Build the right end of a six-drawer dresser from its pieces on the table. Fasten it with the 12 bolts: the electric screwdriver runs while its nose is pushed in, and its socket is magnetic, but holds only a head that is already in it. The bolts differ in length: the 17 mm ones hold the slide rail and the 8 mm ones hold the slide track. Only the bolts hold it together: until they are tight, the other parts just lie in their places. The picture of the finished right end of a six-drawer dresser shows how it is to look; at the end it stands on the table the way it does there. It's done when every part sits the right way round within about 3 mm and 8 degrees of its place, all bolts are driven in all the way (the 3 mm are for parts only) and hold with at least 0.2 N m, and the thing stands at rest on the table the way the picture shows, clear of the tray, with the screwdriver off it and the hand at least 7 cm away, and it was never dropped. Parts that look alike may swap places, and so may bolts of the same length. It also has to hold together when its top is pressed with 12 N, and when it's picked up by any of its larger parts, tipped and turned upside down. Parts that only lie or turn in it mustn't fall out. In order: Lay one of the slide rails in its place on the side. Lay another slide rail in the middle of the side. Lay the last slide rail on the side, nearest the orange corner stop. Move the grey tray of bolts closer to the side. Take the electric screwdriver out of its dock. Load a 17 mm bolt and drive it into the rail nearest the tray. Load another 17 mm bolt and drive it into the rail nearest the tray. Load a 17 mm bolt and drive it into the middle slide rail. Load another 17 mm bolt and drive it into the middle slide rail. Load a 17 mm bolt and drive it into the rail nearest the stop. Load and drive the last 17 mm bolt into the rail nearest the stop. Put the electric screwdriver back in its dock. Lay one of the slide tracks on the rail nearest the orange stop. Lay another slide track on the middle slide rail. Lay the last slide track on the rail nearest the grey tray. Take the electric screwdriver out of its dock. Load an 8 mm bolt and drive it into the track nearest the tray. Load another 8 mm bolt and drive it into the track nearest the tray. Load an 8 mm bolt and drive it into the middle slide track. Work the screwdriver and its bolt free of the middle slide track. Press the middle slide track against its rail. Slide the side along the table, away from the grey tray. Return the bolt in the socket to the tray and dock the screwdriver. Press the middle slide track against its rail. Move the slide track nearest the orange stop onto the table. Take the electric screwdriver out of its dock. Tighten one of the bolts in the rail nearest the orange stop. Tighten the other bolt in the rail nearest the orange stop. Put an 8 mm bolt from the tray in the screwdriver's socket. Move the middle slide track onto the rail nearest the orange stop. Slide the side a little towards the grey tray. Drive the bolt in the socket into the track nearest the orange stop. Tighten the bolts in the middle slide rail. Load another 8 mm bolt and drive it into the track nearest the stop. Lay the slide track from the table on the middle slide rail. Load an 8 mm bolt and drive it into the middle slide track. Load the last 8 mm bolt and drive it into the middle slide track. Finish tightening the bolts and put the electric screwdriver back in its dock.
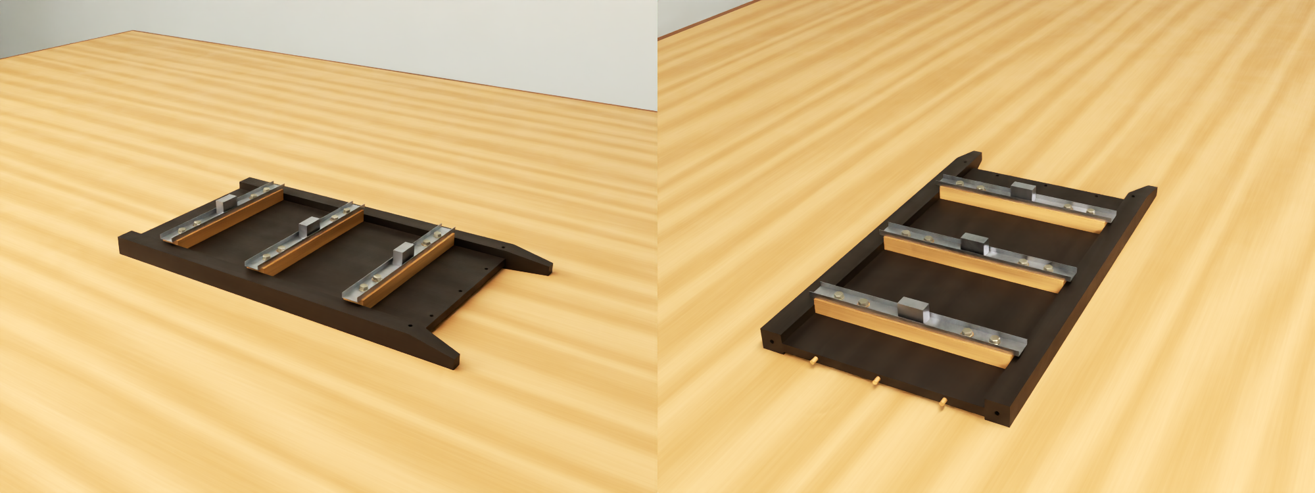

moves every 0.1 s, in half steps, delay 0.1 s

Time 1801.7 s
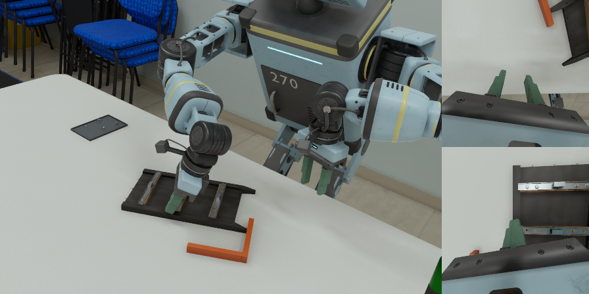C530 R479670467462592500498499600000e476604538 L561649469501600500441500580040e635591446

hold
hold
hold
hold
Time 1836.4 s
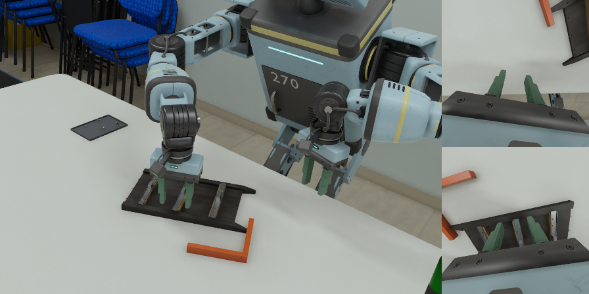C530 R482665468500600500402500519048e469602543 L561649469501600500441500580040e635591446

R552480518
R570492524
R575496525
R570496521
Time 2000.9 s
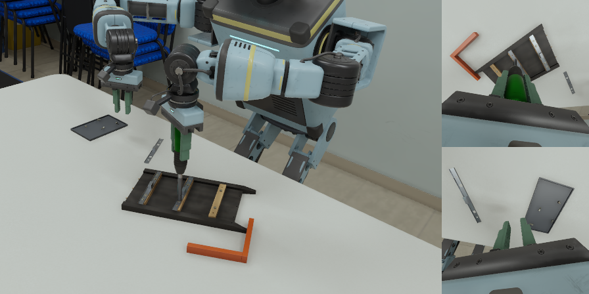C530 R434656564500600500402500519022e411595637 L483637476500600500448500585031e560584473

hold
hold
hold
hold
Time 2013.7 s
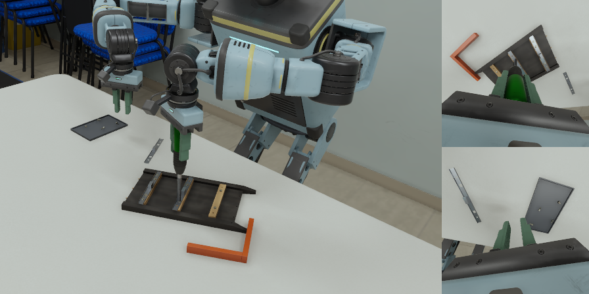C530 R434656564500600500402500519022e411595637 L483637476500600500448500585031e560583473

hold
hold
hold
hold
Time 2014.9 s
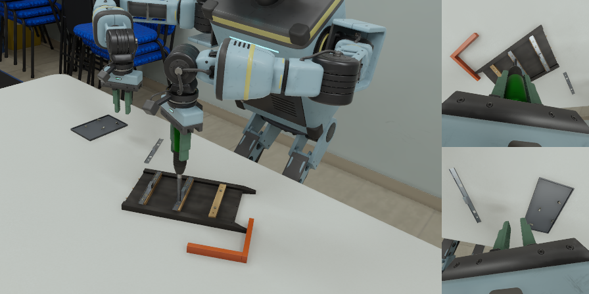C530 R434656564500600500402500519022e411595637 L483637476500600500448500585031e560583473

hold
hold
hold
hold
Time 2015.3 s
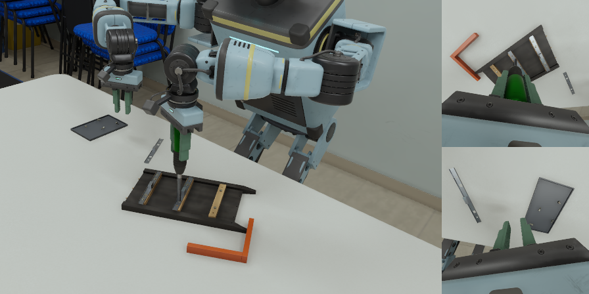C530 R434656564500600500402500519022e411595637 L483637476500600500448500585031e560583473

hold
hold
hold
hold
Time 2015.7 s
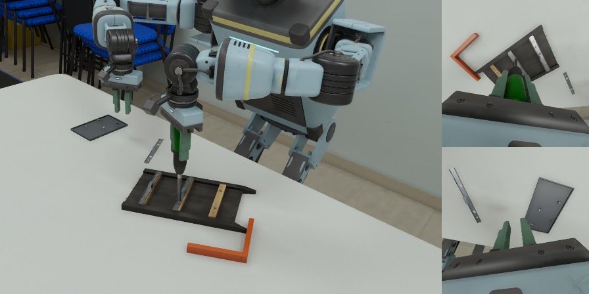C530 R434656564500600500402500519022e411595637 L483637476500600500448500585031e560583473

hold
hold
hold
hold
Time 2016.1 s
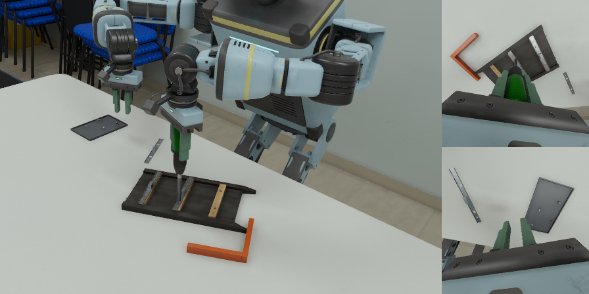C530 R434656564500600500402500519022e411595637 L483637476500600500448500585031e560583473

hold
hold
hold
hold
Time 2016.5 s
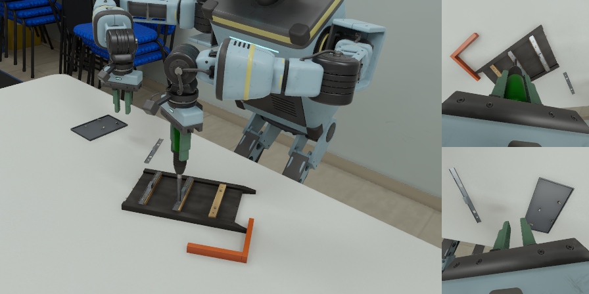C530 R434656564500600500402500519022e411595637 L483637476500600500448500585031e560583473

hold
hold
hold
hold
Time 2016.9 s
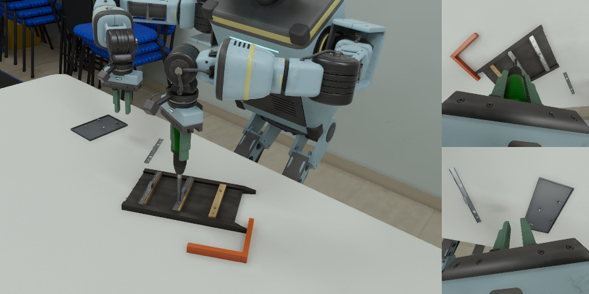C530 R434656564500600500402500519022e411595637 L483637476500600500448500585031e560583473

hold
hold
hold
hold
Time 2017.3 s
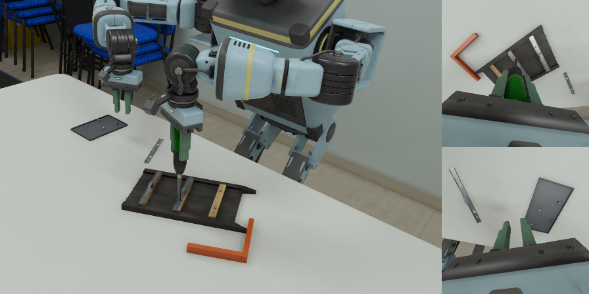C530 R434656564500600500402500519022e411595637 L483637476500600500448500585031e560583473

hold
hold
hold
hold
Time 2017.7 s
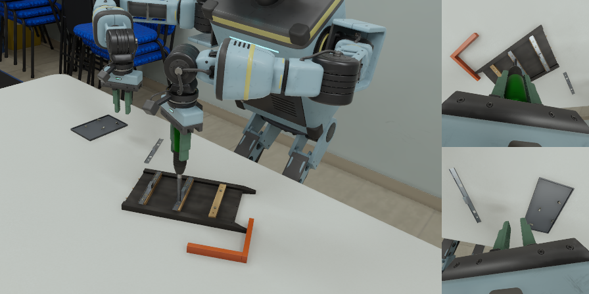C530 R434656564500600500402500519022e411595637 L483637476500600500448500585031e560583473

hold
hold
hold
hold
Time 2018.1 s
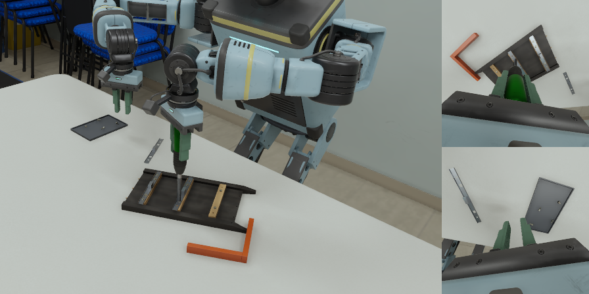C530 R434656564500600500402500519022e411595637 L483637476500600500448500585031e560583473

hold
hold
hold
hold
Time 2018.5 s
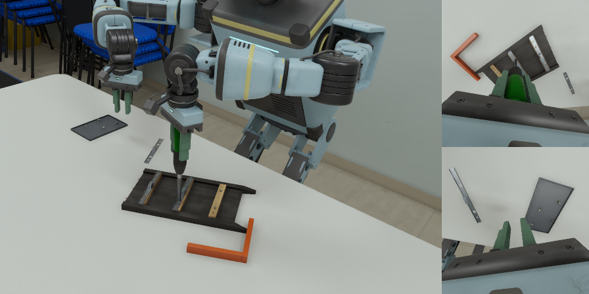C530 R434656564500600500402500519022e411595637 L483637476500600500448500585031e560583473

hold
hold
hold
hold
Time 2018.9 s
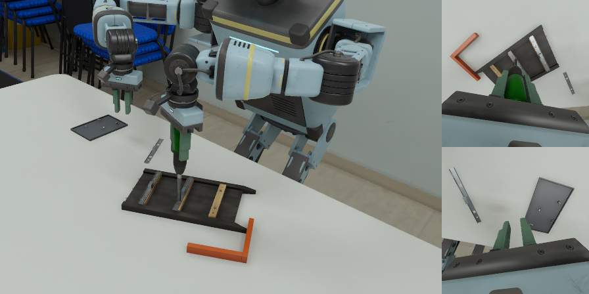C530 R434656564500600500402500519022e411595637 L483637476500600500448500585031e560583473

hold
hold
hold
hold
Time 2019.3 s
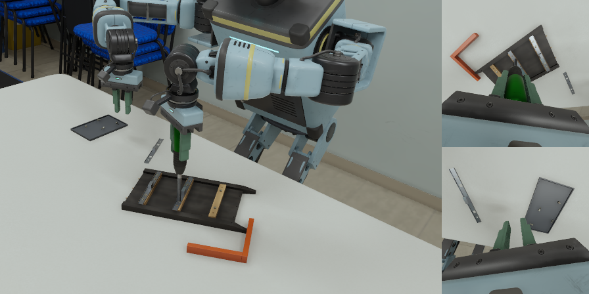C530 R434656564500600500402500519022e411595637 L483637476500600500448500585031e560583473

hold
hold
hold
hold
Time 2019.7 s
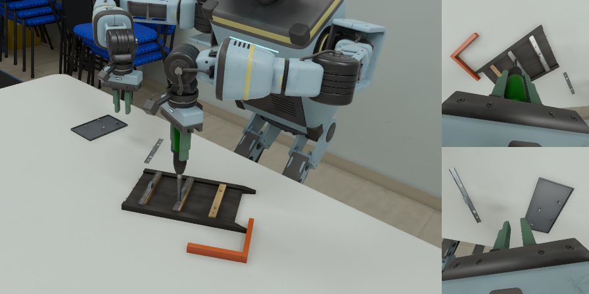C530 R434656564500600500402500519022e411595637 L483637476500600500448500585031e560583473

hold
hold
hold
hold
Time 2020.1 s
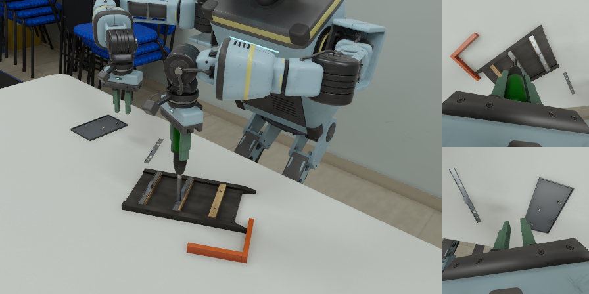C530 R434656564500600500402500519022e411595637 L483637476500600500448500585031e560583473

hold
hold
hold
hold
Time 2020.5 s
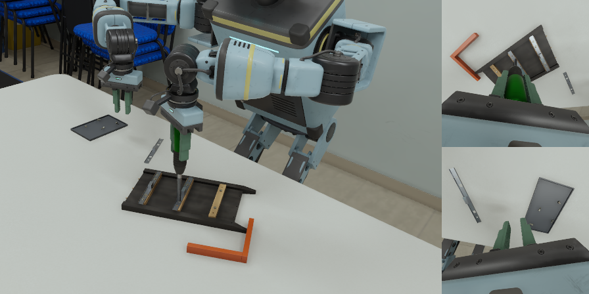C530 R434656564500600500402500519022e411595637 L483637476500600500448500585031e560583473

hold
hold
hold
hold
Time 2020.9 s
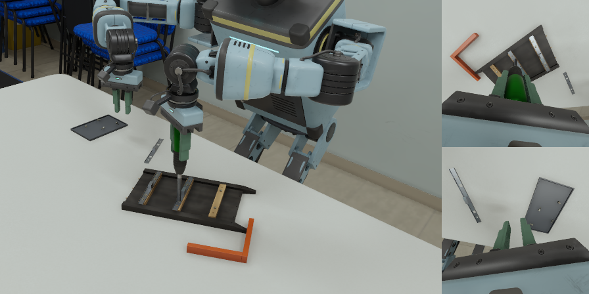C530 R434656564500600500402500519022e411595637 L483637476500600500448500585031e560583473

hold
hold
hold
hold
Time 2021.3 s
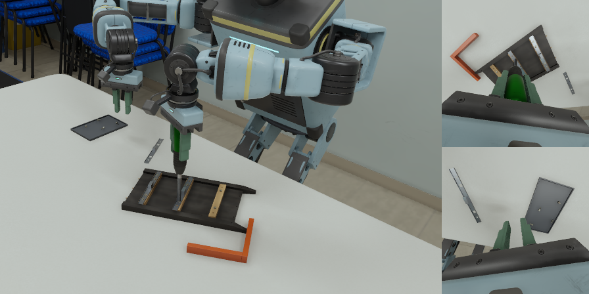C530 R434656564500600500402500519022e411595637 L483637476500600500448500585031e560583473

hold
L501502502
hold
hold
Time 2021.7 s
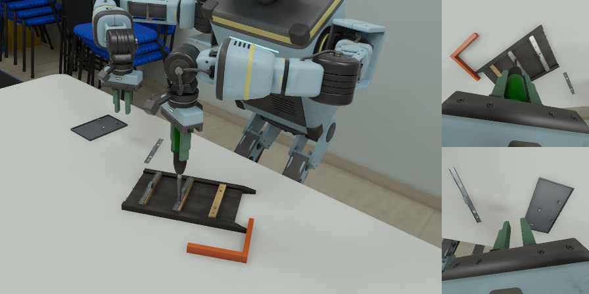C530 R434656564500600500402500519022e411595637 L483637476500600500448500585031e560583473

hold
hold
hold
hold
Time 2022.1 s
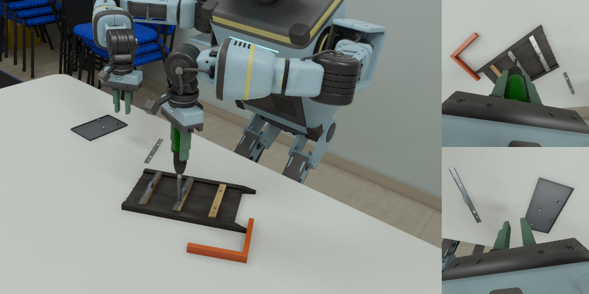C530 R434656564500600500402500519022e411595637 L483637476500600500448500585031e560583473

hold
hold
hold
hold
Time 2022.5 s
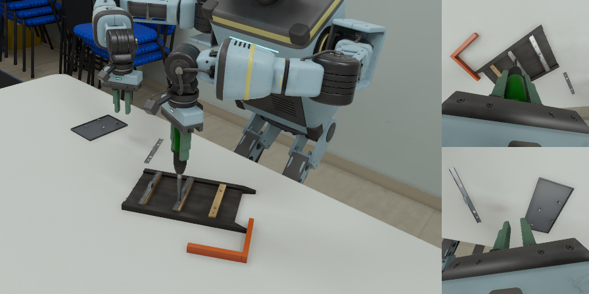C530 R434656564500600500402500519022e411595637 L483637476500600500448500585031e560583473

hold
hold
hold
hold
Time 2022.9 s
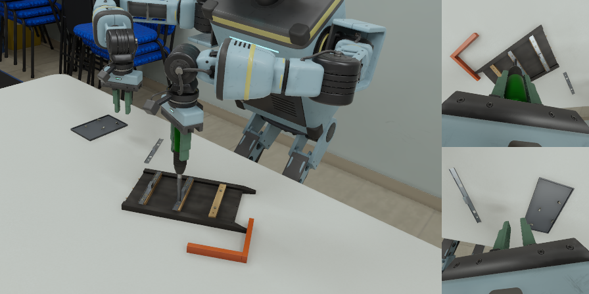C530 R434656564500600500402500519022e411595637 L483637476500600500448500585031e560583473

hold
hold
hold
hold
